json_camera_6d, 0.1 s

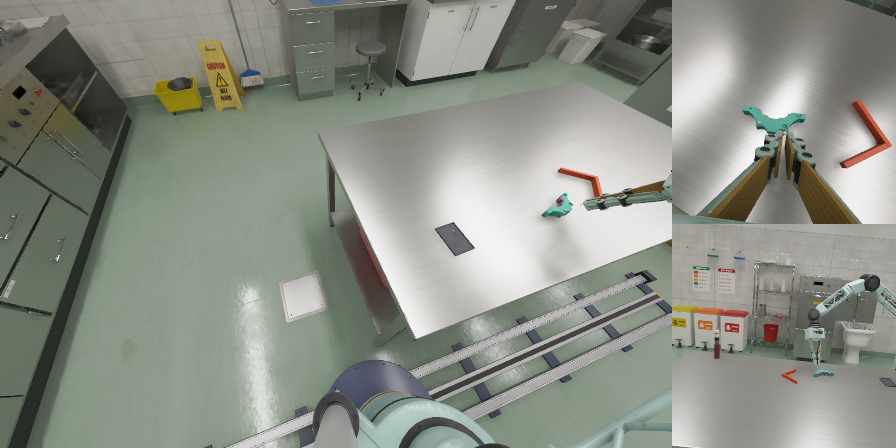R 885 -70 767, -27 18 95, 79 -51 32, 6. Base. Head 38 56. Camera 666, 0 -56 -83
{"arm": {"position": [0.885, -0.070, 0.767], "rotation": [-0.545, -0.839, 0.003, 0.794, -0.514, 0.324], "gripper": 0.006}, "base": [0.000, 0.000, 0.000], "head": [0.666, 0.974]}

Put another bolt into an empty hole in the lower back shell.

{"arm": {"position": [0.884, -0.071, 0.768], "rotation": [-0.545, -0.839, -0.004, 0.794, -0.517, 0.320], "gripper": 0.000}, "base": [0.000, 0.000, 0.000], "head": [0.666, 0.974]}
